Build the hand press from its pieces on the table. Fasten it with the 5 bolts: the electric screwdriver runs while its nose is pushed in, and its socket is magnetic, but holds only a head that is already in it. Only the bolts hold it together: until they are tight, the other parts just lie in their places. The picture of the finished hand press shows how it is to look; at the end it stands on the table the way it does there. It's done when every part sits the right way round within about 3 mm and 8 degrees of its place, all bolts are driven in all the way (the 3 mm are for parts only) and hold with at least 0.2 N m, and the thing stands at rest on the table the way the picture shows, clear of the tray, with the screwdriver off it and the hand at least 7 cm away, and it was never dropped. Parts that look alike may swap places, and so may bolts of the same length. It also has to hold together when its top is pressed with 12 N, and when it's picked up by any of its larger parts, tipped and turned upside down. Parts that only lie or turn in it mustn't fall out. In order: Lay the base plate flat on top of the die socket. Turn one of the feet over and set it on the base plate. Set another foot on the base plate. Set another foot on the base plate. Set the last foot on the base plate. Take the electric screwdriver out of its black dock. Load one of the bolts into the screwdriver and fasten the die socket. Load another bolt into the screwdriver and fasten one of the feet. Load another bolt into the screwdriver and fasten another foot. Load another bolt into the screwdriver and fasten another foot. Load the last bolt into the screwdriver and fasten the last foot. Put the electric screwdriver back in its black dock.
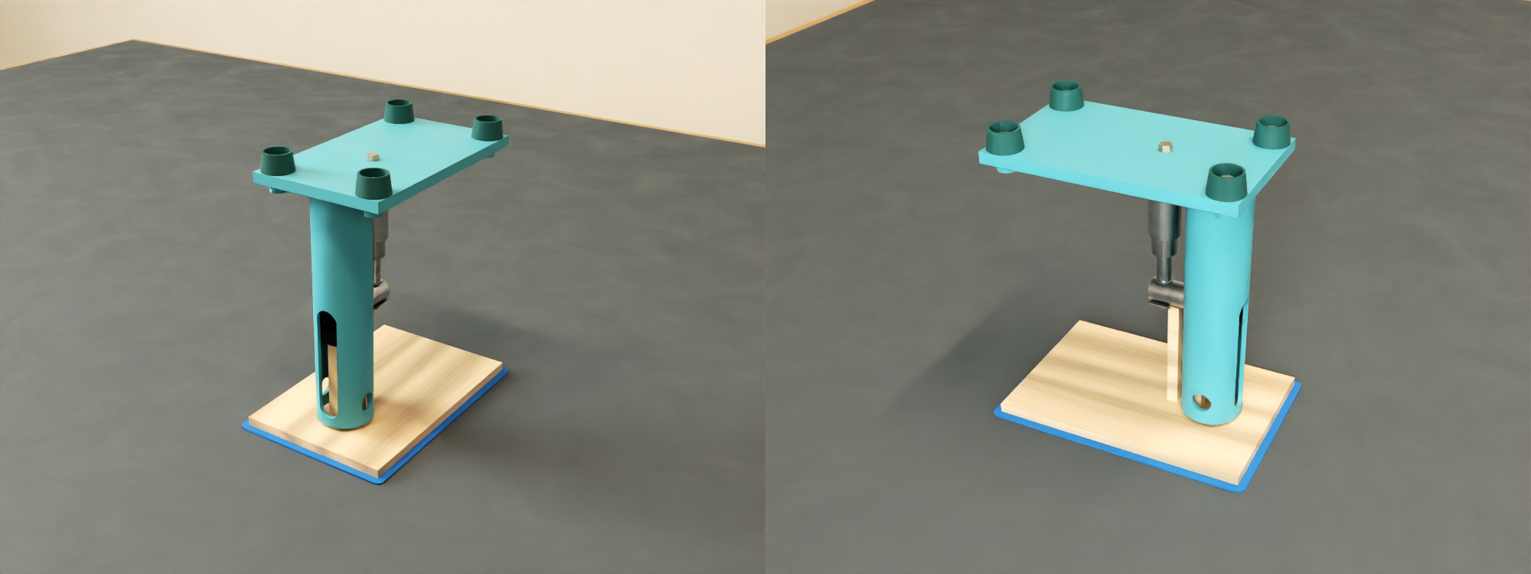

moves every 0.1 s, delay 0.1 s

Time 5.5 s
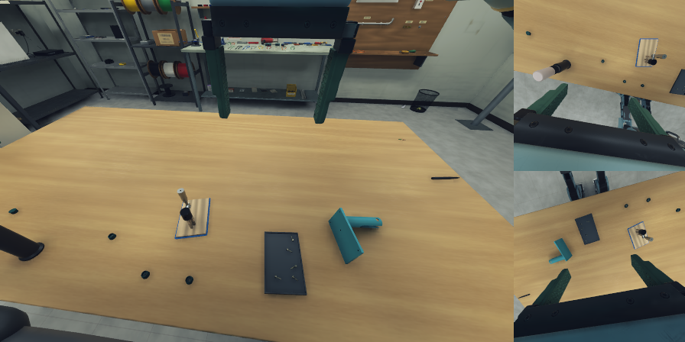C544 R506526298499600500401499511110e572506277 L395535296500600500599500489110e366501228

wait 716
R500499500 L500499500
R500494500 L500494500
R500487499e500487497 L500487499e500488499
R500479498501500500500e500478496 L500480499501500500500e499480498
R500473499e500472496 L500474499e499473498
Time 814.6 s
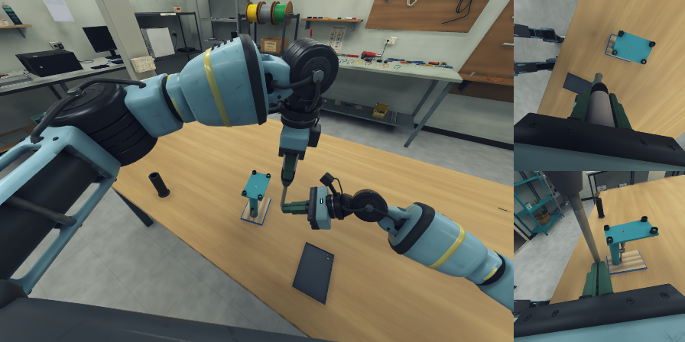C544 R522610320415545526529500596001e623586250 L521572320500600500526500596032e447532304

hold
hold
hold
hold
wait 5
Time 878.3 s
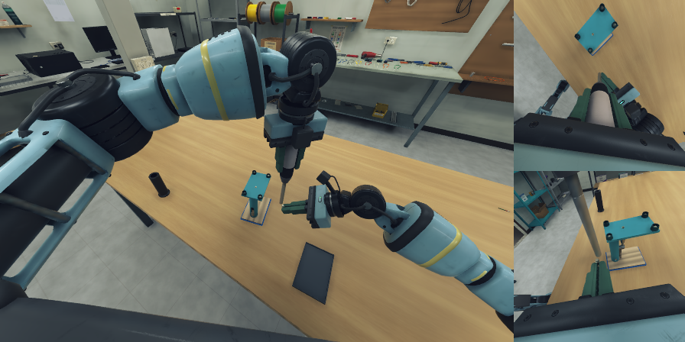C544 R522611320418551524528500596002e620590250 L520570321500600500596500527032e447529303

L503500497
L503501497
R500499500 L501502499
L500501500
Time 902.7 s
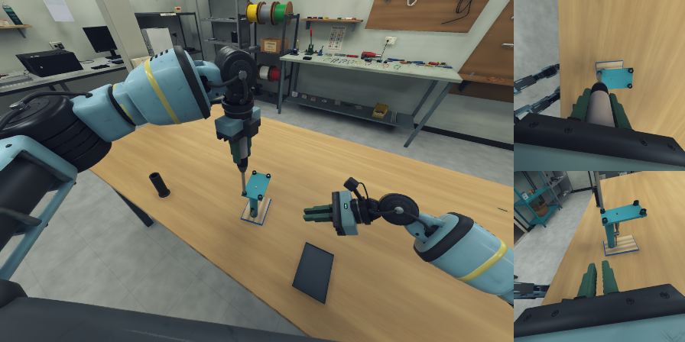C544 R538613316418552524528500596012e629586240 L492577338500600499559501581032e425537304

L500502500
L500502500
hold
R500500500
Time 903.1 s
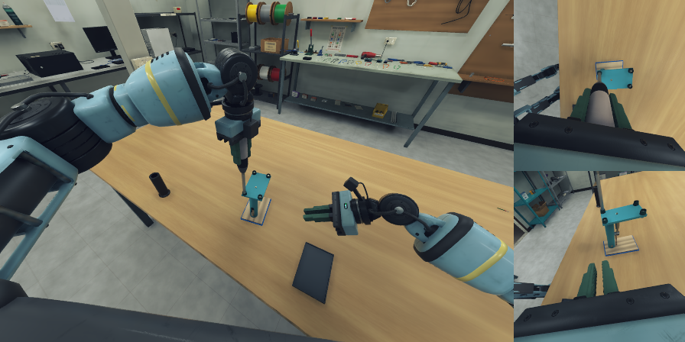C544 R538613316418552524528500596012e629586240 L492577338501600499559500581032e425537304

hold
hold
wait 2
Le500511501
hold
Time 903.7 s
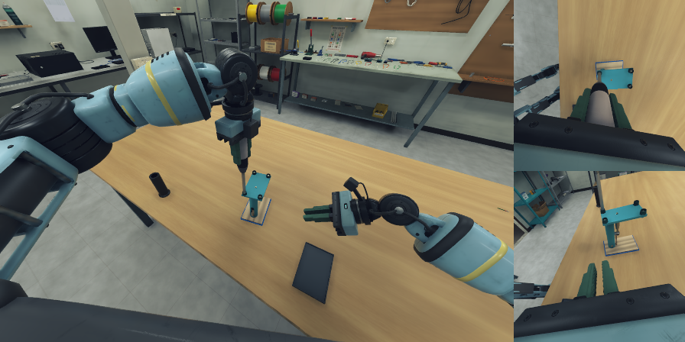C544 R538612316418551524528500596012e629586240 L492577338501600499559500581032e425539304

L500502500
hold
hold
hold
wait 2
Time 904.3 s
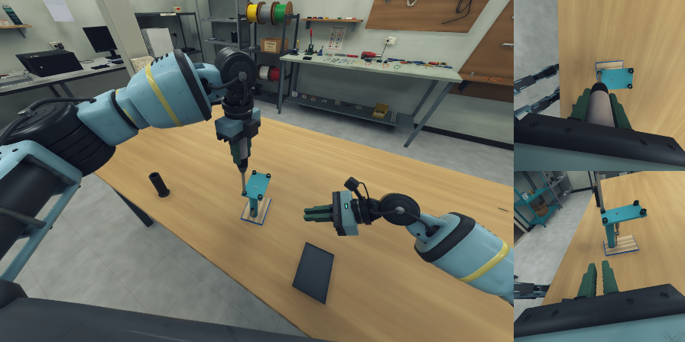C544 R538612316418552524528500596012e629586240 L492577338501600499559500581032e425539304

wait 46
L500504500
L500506500
L500507500
hold
L500506500500501499500
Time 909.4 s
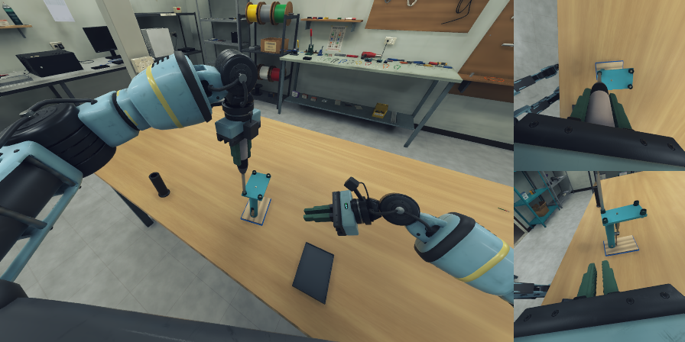C544 R538612316418552524528500596012e629586240 L492578338500600499559500581032e425540304

L499507500
L500508500
hold
hold
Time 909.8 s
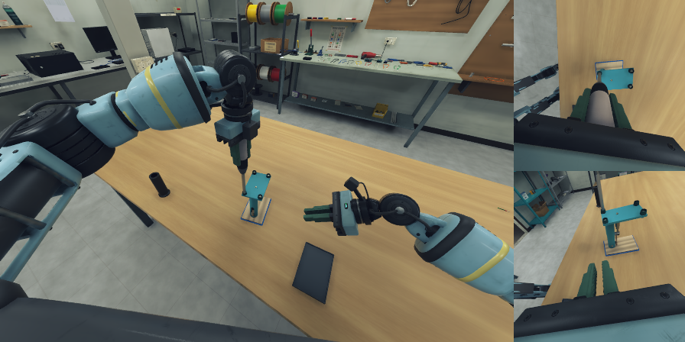C544 R538612316418552524528500596012e629586240 L492578338501600500560500580032e424540304

hold
L500508501
hold
hold
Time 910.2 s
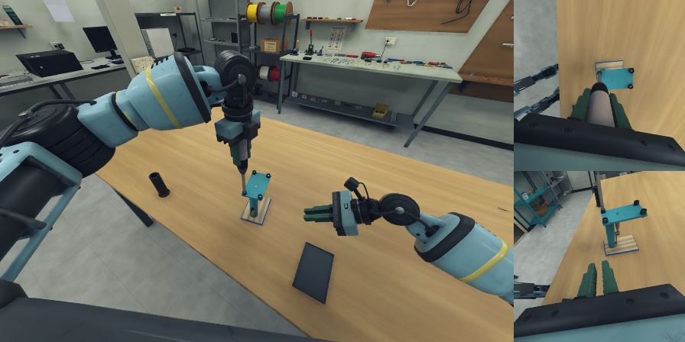C544 R538612316418552524528500596012e629586240 L492578338501600499560500580032e424540304

hold
L500508500
L500508500500501500500
hold
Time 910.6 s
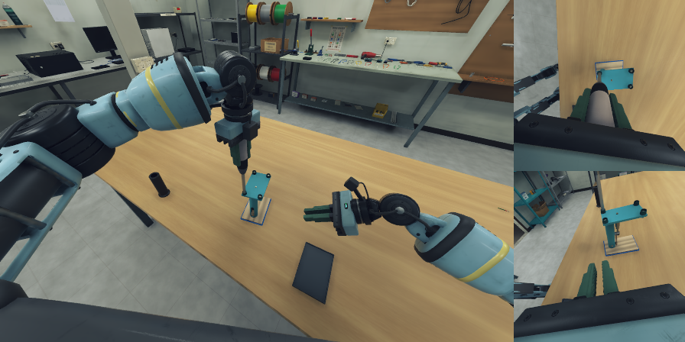C544 R538612316418551524528500596012e629586240 L492578338501600500560500580032e424540304

hold
L500508501
hold
hold
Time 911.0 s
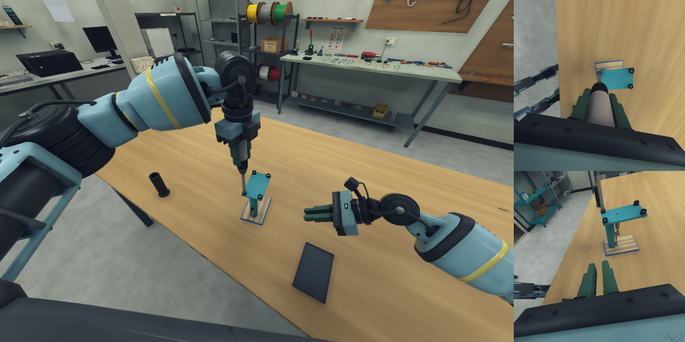C544 R538612316418551524528500596012e629586240 L492578338501600499560500580032e424540304

L500508500
hold
L500508501499501500500
L500508501
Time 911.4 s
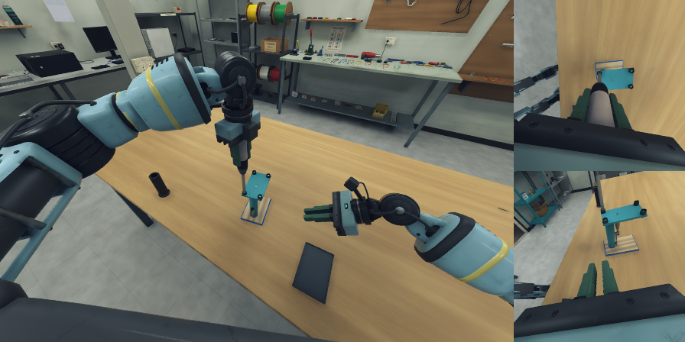C544 R538612316418551524528500596012e629586240 L492578338501600499561500579032e424540304

hold
L500509500
hold
L500508500
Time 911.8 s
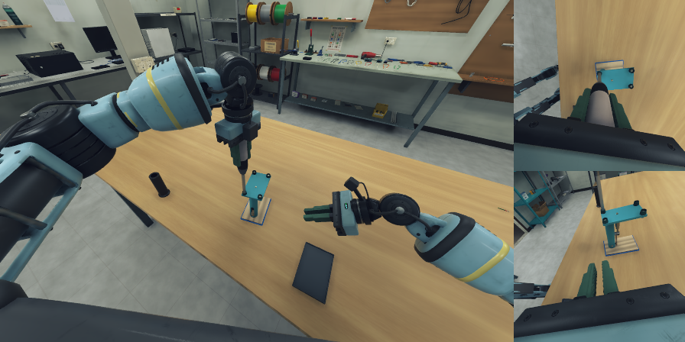C544 R538612316418551524528500596012e629586240 L492578338501600499561500579032e424540304

hold
hold
L500508500
hold
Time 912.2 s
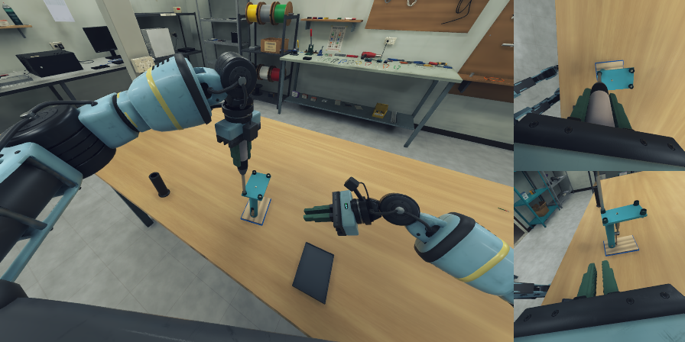C544 R538612316418552524528500596012e629586240 L492579338501600499561500579032e424540304

L500508500
L500509500499501500500
hold
hold
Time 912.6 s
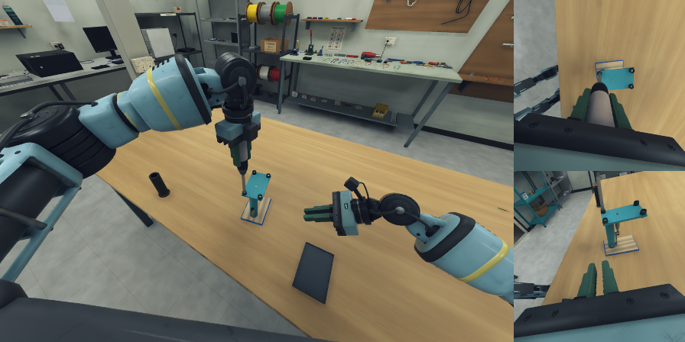C544 R538612316418551524528500596012e629586240 L492579338501600499562500579032e424541304

L500508500
hold
L500508500
hold
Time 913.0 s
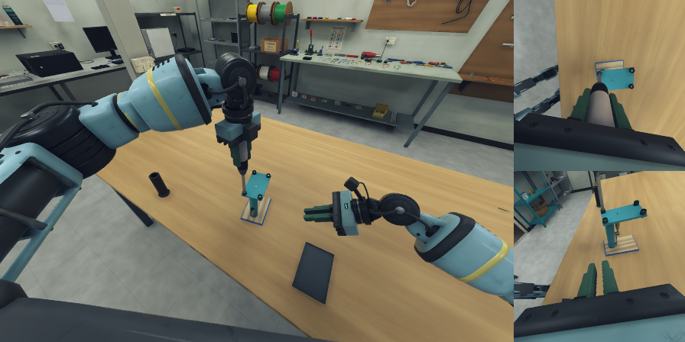C544 R538612316418551524528500596012e629586240 L492579338501600499562500579032e424541304

L500508500
L500500501500500500500
hold
hold
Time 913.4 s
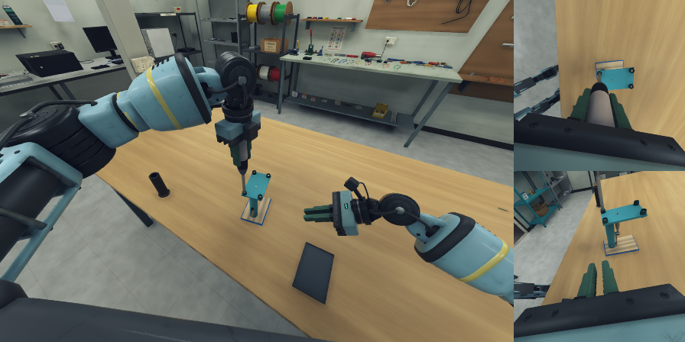C544 R538612316418551524528500596012e629586240 L492578338501600499561500579032e425540304

hold
hold
hold
hold
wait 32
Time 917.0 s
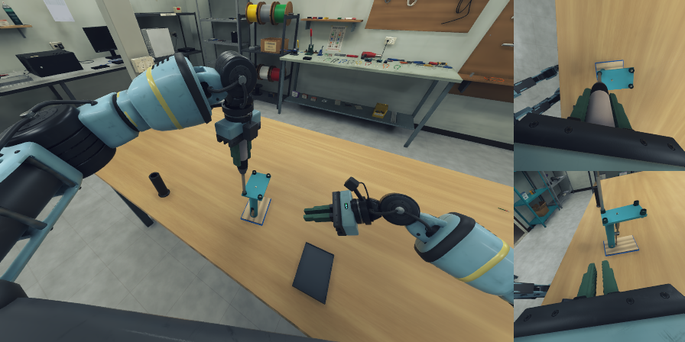C544 R538612316418552524528500596012e629586240 L492578338501600499561500579032e425540304

hold
hold
hold
hold
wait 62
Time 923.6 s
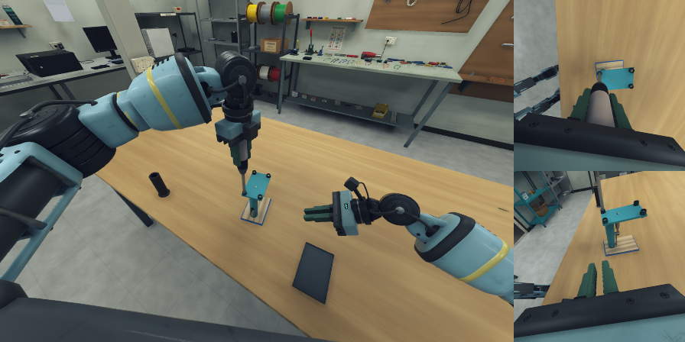C544 R538612316418552524528500596012e629586240 L492578338501600499561500579032e425540304

hold
hold
hold
hold
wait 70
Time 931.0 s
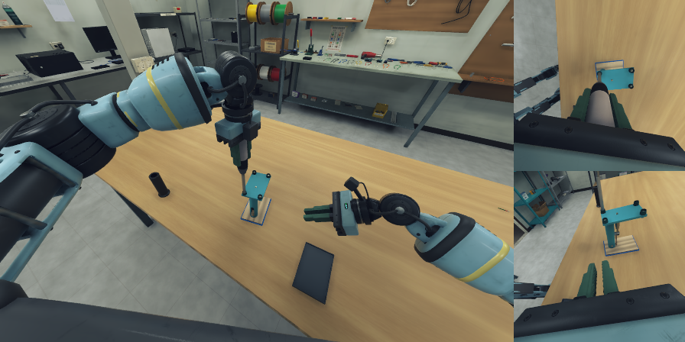C544 R538612316418552524528500596012e629586240 L492578338501600499561500579032e425540304

hold
hold
hold
hold
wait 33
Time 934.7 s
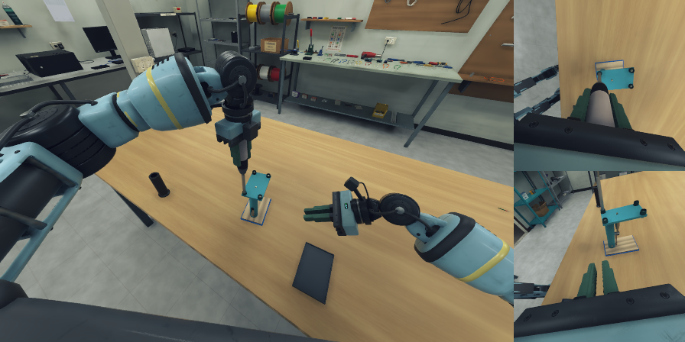C544 R538612316418552524528500596012e629586240 L492578338501600499561500579032e425540304

hold
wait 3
L500500501
L500498501e499494499
L498495501500499500500
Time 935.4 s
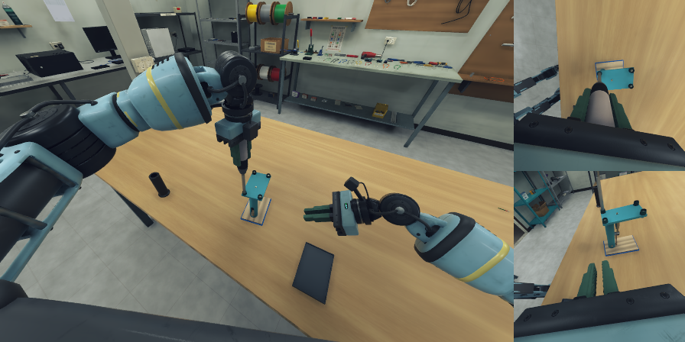C544 R538612316418552524528500596012e629586240 L492578338501600499561500579032e425539304

L494491502500498500500e495488498
L486488504501496500500
L476490507501493501500
L467496510500489501500
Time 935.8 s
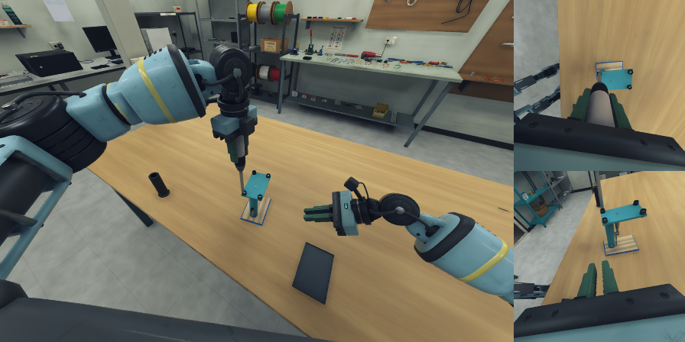C544 R538612316418551524528500596012e629586240 L488575339501600499557500582032e420536303

L459501512500486500500
L453504514500485500500
L451504515500484500500
L450504516500483500500
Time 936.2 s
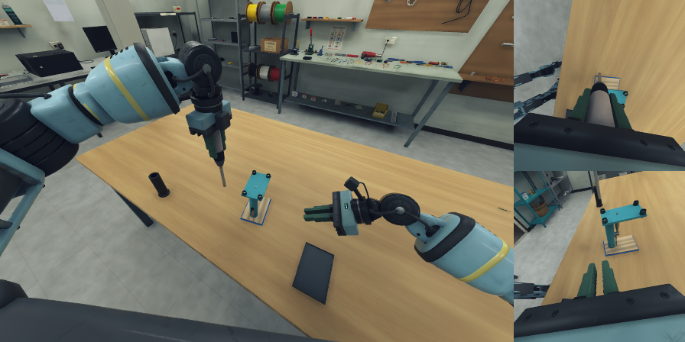C544 R538612316418552524528500596012e629586240 L469575345501600500539500592032e407538299

L451503516500483500500
L451503516500484501500
L451502516500484501500
L450503515500483500500e481499489
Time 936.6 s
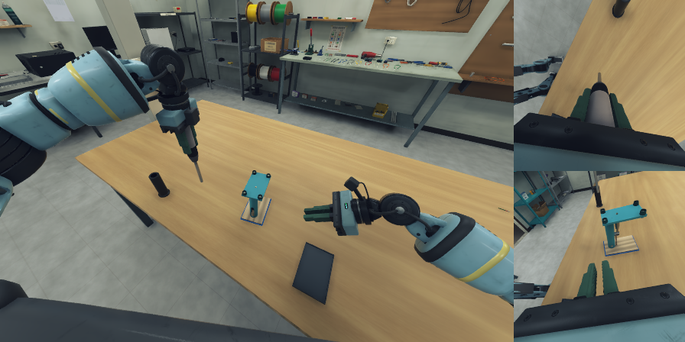C544 R538612316418551524528500596012e629586240 L448577352501600500515500599032e397539294

L450503515501483500500
L450503516501484500500
L451504516500484500500
L452505517500484500500
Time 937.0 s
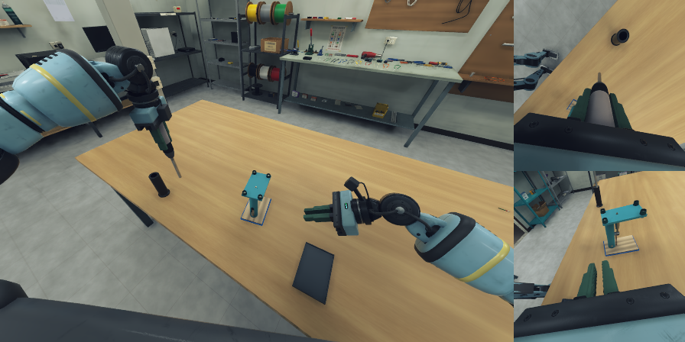C544 R538612315418552524528500596012e629586240 L426579359501600500489500599032e391539291

L453506517500484501500
L457505513500485501500
L464503510501488500500
L473501507501492500500
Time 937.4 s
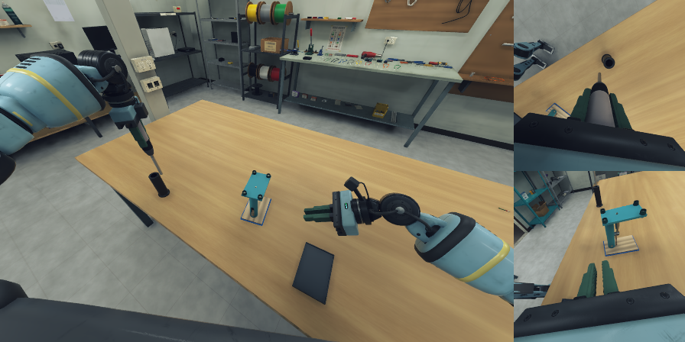C544 R538612315418552524528500596012e629586240 L406582365501600500467500594032e391540290

L482500505500494501500
L491500503
hold
hold
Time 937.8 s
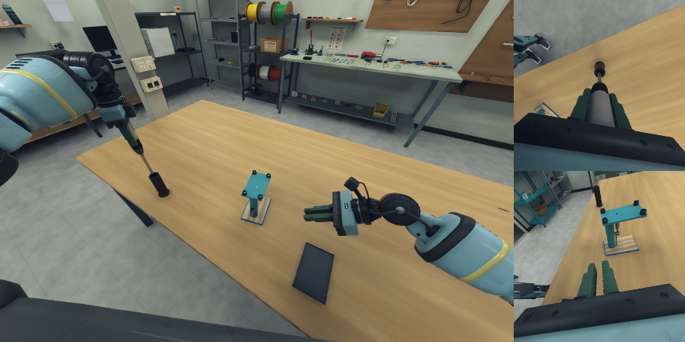C544 R538612315418552524528500596012e629586240 L399582367501600501460500592032e392540291

hold
hold
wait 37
L500501500
L500506500
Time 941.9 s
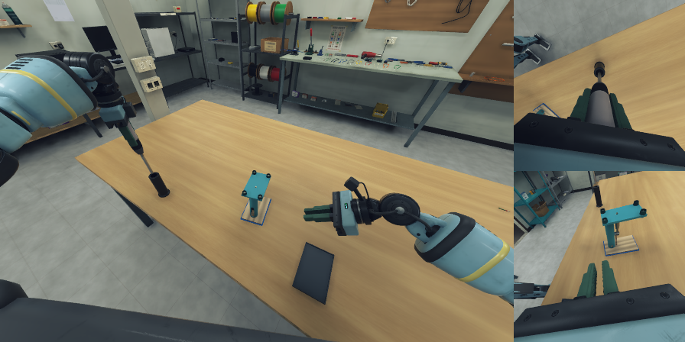C544 R538612315418552524528500596012e629586240 L399582367501600501460500592032e392540291

L500512499
L500519499
L500526500
L500532500
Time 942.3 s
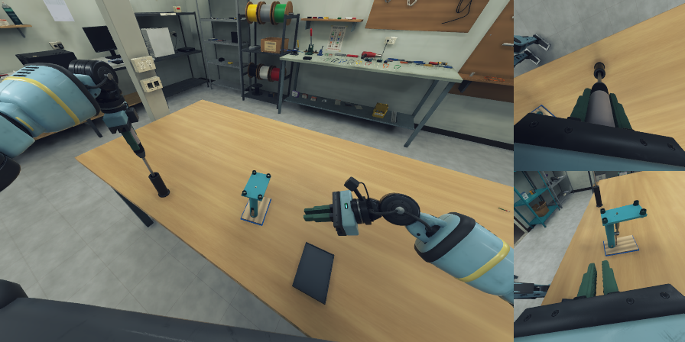C544 R538612315418552524528500596012e629586240 L399589367500600501460500592032e391544291

L500535500
L500535500
L500531500
L500525500
